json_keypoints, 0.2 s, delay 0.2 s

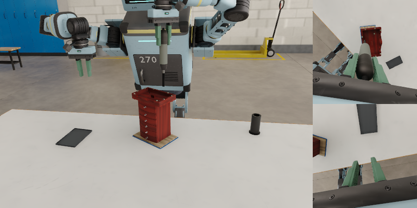R 421 -271 271, 0 1 -100, 1 -100 -1, 29. L 455 97 415, 3 -3 -100, 64 -76 4, 32. Base. Camera 1450 275 575, -90 -20 -38, -20 98 -4
{"right": {"points": [420.8, -272.3, 390.8, 420.5, -246.7, 271.0, 420.8, -296.0, 270.6]}, "left": {"points": [452.1, 99.7, 534.9, 472.0, 76.9, 415.9, 438.8, 116.4, 414.0]}, "base": [0.0, 0.0, 0.000]}

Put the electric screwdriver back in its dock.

{"right": {"points": [420.5, -272.4, 390.6, 420.2, -246.8, 270.8, 420.4, -296.1, 270.5]}, "left": {"points": [437.0, 190.5, 524.7, 452.7, 172.1, 405.3, 425.8, 204.1, 404.1]}, "base": [-0.1, 0.0, 0.000]}
